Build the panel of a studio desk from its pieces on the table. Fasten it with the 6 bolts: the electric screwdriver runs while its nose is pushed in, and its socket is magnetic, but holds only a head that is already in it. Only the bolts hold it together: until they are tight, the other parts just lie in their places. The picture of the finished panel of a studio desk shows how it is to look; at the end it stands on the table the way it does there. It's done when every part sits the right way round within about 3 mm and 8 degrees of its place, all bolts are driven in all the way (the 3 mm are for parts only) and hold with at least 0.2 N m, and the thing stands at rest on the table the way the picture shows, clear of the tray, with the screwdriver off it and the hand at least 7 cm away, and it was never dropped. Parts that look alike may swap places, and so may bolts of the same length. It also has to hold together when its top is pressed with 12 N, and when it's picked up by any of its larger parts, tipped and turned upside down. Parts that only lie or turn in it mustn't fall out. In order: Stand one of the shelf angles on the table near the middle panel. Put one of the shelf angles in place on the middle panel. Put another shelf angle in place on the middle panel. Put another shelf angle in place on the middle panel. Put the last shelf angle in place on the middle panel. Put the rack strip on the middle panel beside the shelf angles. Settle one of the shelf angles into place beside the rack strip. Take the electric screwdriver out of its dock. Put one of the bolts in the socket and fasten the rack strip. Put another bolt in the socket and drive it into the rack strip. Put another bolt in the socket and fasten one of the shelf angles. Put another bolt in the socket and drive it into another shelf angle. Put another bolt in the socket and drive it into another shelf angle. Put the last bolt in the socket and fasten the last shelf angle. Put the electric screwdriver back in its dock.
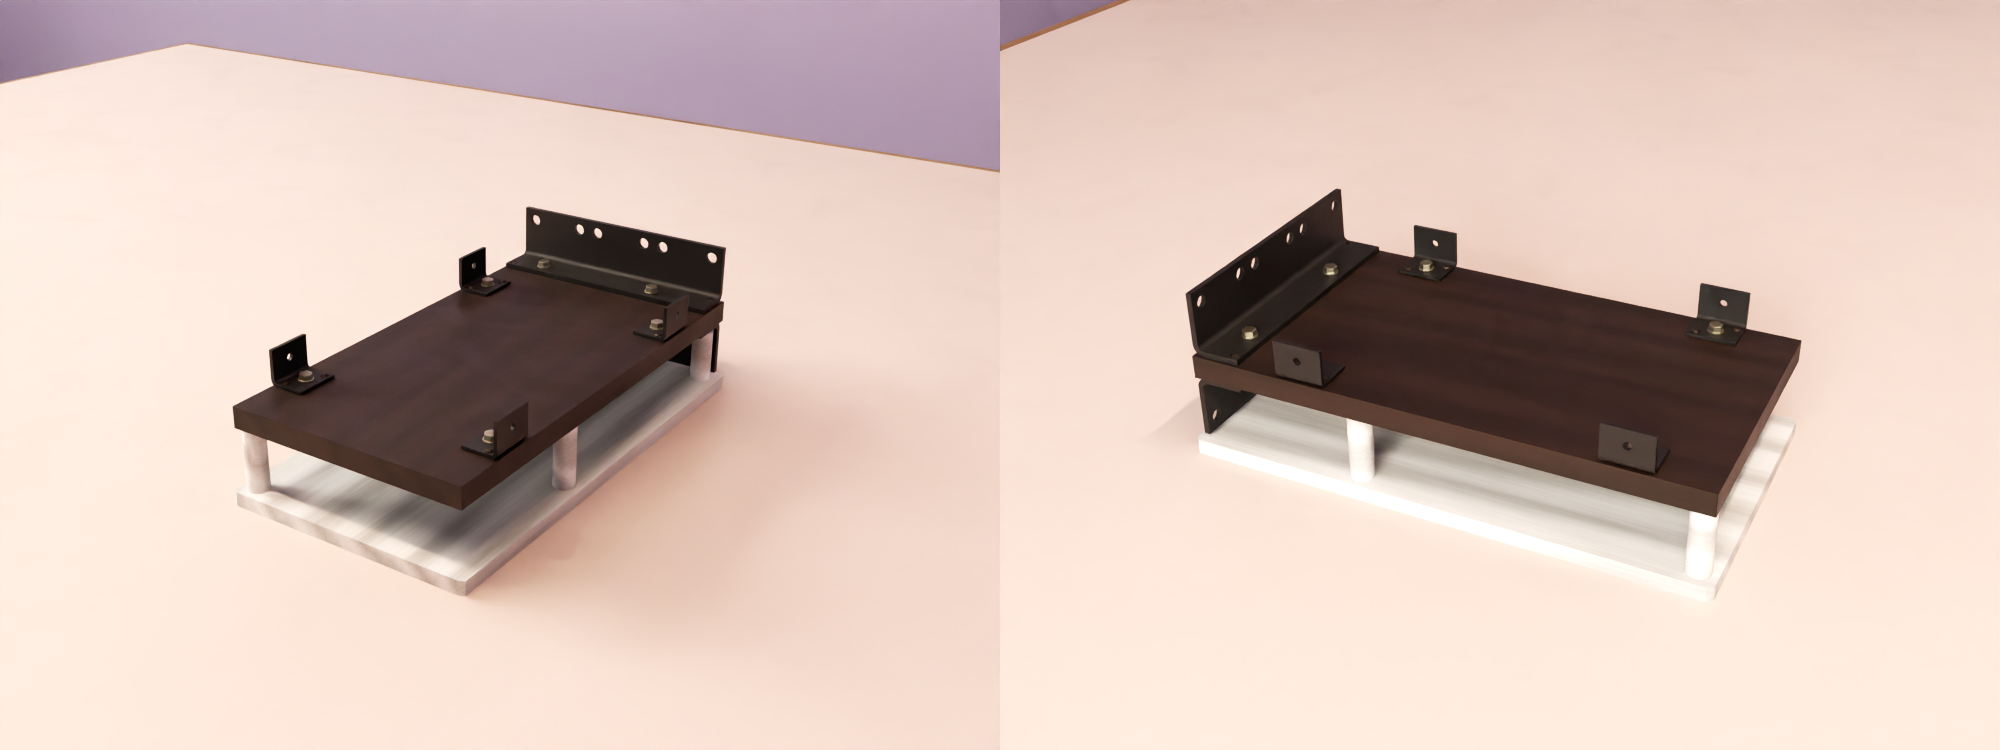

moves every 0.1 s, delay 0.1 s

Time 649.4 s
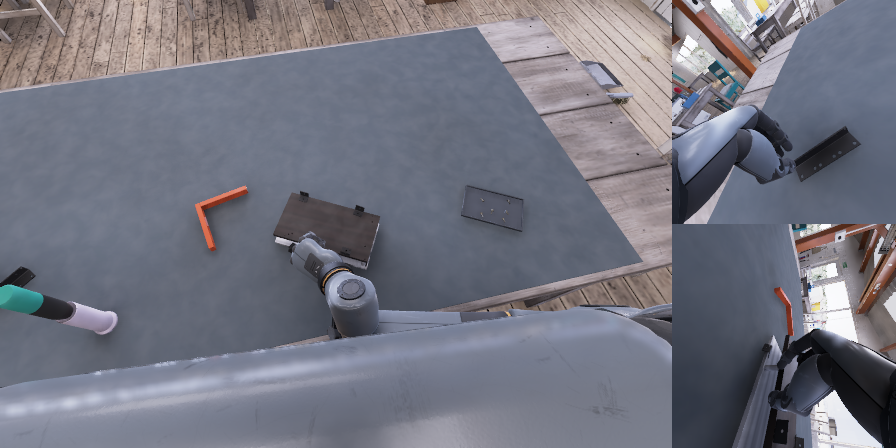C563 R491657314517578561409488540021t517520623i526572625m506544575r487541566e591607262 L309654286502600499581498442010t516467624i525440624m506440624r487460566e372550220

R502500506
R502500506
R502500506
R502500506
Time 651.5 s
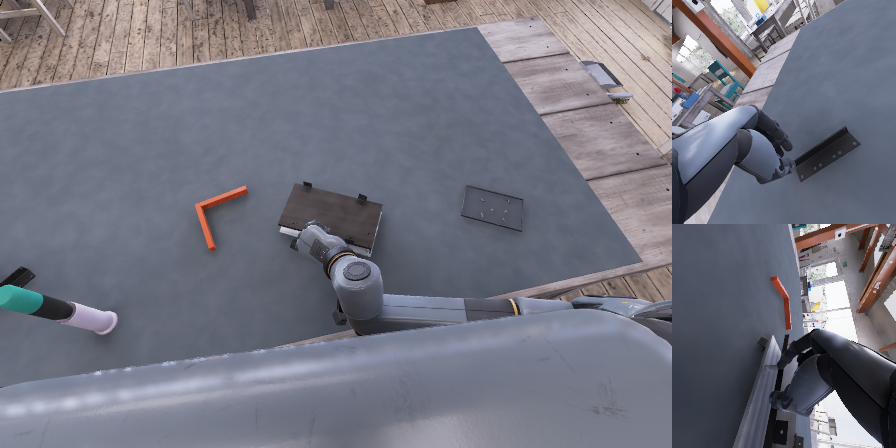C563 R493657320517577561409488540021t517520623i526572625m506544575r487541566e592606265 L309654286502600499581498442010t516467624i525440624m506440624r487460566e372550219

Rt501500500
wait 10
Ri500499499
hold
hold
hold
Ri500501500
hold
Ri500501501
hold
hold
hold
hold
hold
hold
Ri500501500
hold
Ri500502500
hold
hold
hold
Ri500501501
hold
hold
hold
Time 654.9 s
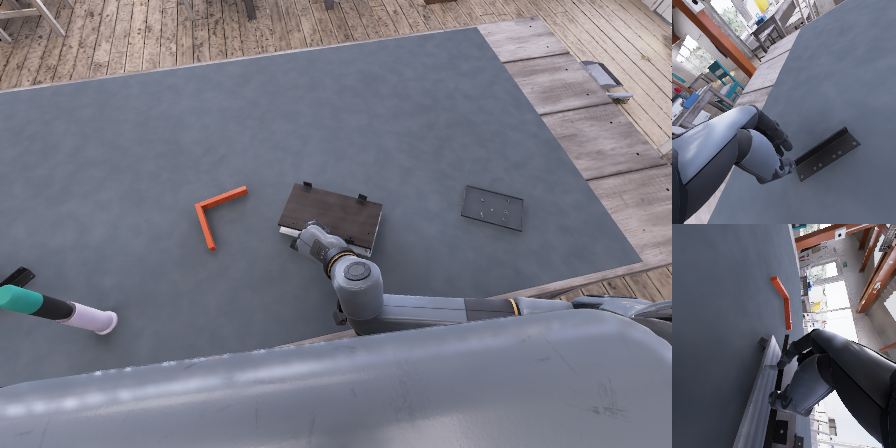C563 R493657320517578561409488540022t517520623i526573624m506544575r487541566e592606265 L309654286502600499581498442010t516467624i525440624m506440624r487460566e372550219

Ri500501500
hold
hold
hold
hold
hold
Ri500501499
hold
hold
hold
R500500500
hold
hold
Ri500500501
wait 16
Ri500500499
hold
hold
hold
hold
hold
Ri500500501
hold
R498500495
R495500487
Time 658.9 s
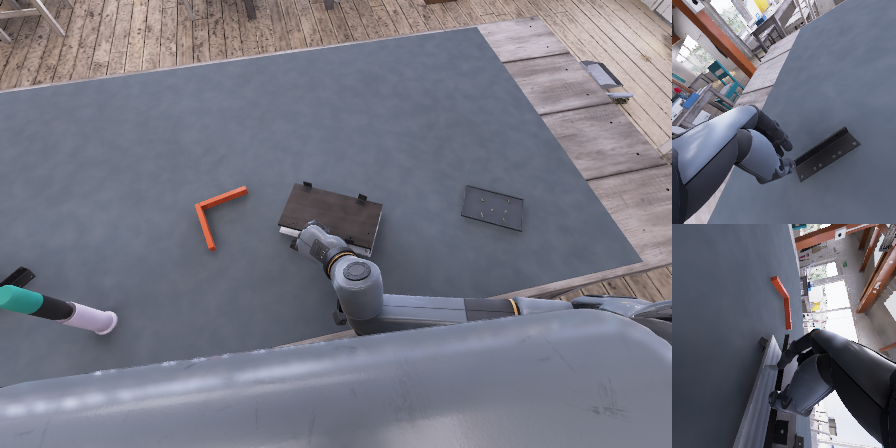C563 R492657320517577561409488540021t517520623i526572625m506544575r487541566e592606264 L308654286502600499581498442010t516467624i525440624m506440624r487460566e372550219

R488500486502502500500
R480499491505505499500
R474497497506508499500
R471497501506509499500e461517499
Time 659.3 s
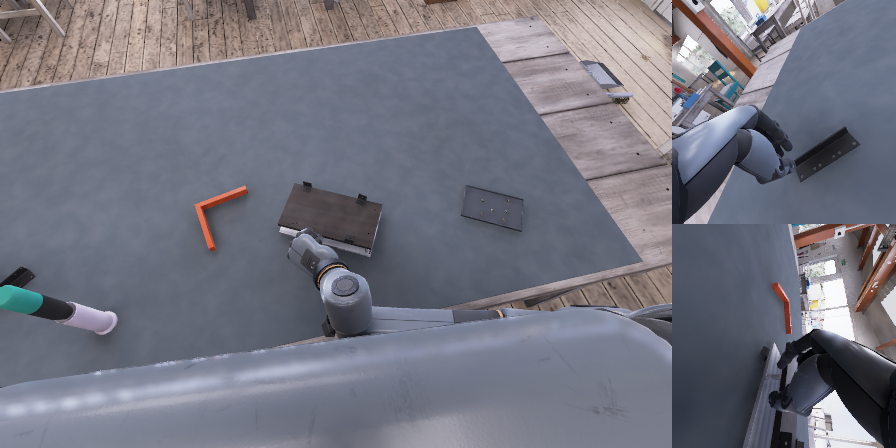C563 R486657316521574563411487544021t517520623i526572625m506544575r487541566e582612261 L308653286502600499581498442010t516467624i525440624m506440624r487460566e372550220

R471499502506509499500
R473499502506508499500
R481499501505506499500
R492499500
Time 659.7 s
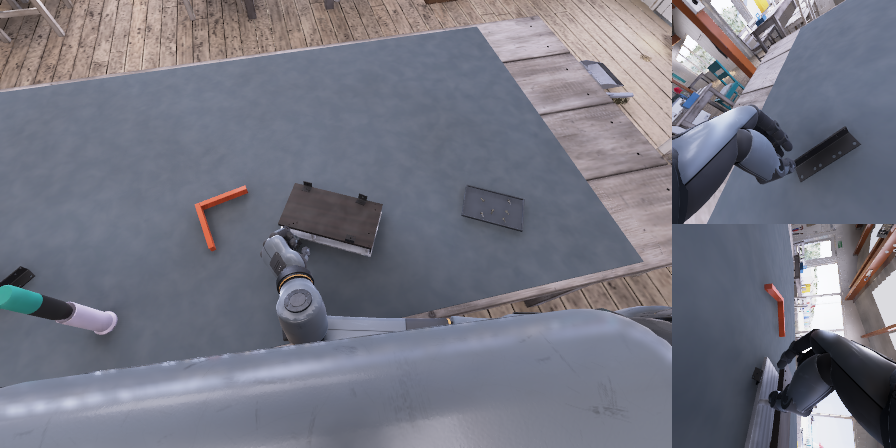C563 R474656316530568567417484554021t517520623i526572625m506544575r487541566e566616261 L309653286502600499581498442010t516467624i525440624m506440624r487460566e372550219

hold
hold
hold
hold
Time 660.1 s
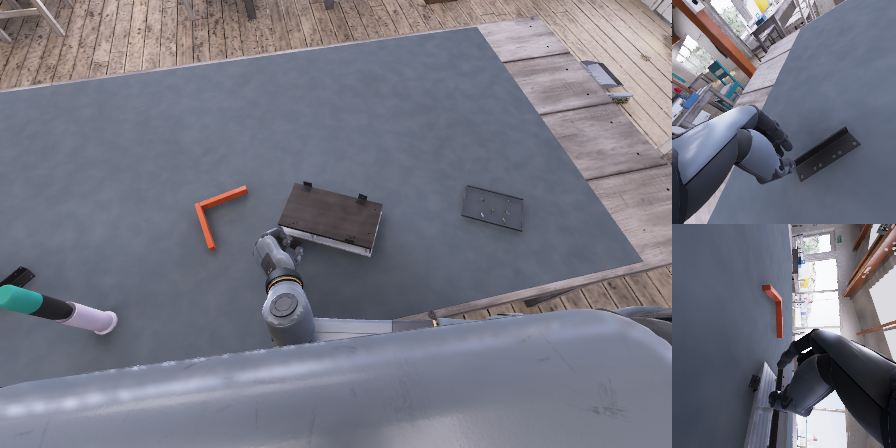C563 R473656316531567567418484555021t517520623i526572625m506544575r487541566e566616261 L308653286502600499581498442010t516467624i525440624m506440624r487460566e372550219

hold
hold
hold
hold
hold
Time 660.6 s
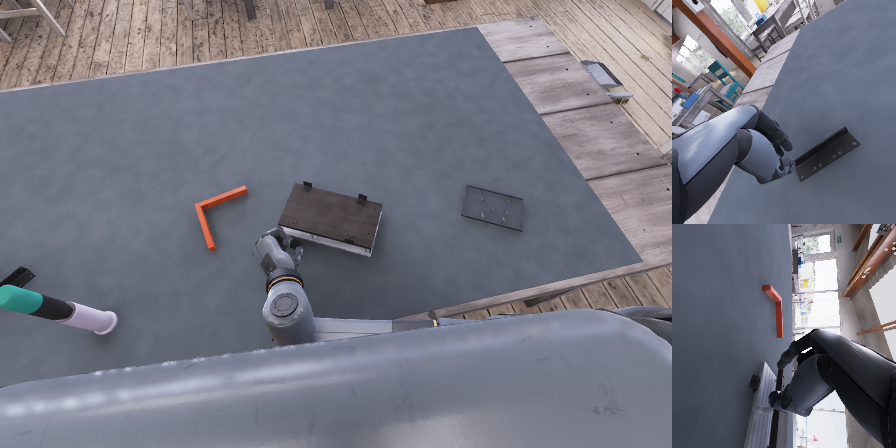C563 R473656317531567567418484555021t517520623i526572625m506544575r487541566e566616261 L309653286502600499581498442010t516467624i525440624m506440624r487460566e372550219

hold
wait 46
R502504504
R505510509500500501500
R505515511
